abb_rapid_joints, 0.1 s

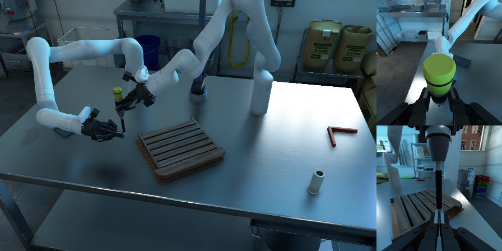R joints -53 81 -51 89 -25 64 130, 520 -243 125, 0 99 -12, 100 0 -1, 1. L joints 31 38 -4 85 -69 40 -79, 517 -209 269, 7 -81 -58, -100 -8 -1, 31. Camera 1415 218 914, -78 -15 -61, -19 98 0
T_ROB_R: MoveAbsJ [-53.5,81.4,-50.6,89.0,-24.7,63.8,129.6], vmax, fine, tool0;
T_ROB_R: g_MoveTo 1.4;
T_ROB_L: MoveAbsJ [31.0,37.9,-4.1,84.8,-68.6,40.2,-78.9], vmax, fine, tool0;
T_ROB_L: g_MoveTo 31.4;

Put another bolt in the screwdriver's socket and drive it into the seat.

T_ROB_R: MoveAbsJ [-53.5,81.5,-50.7,89.0,-24.8,63.9,129.7], vmax, fine, tool0;
T_ROB_R: g_MoveTo 0.0;
T_ROB_L: MoveAbsJ [30.5,38.3,-4.7,85.6,-69.4,39.8,-77.5], vmax, fine, tool0;
T_ROB_L: g_MoveTo 0.4;
